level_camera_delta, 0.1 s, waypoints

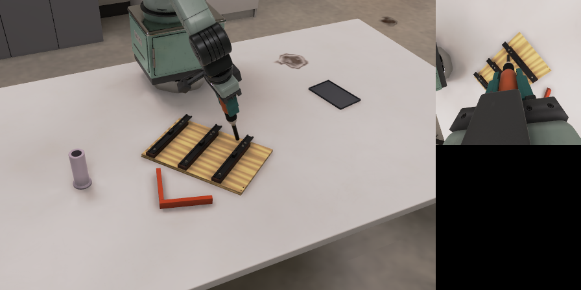R 43 693 1026, 22 92 33, 50 18 -84, 35. Camera 884, 1 63 78, 100 -2 0

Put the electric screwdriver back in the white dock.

R430465492495531506465
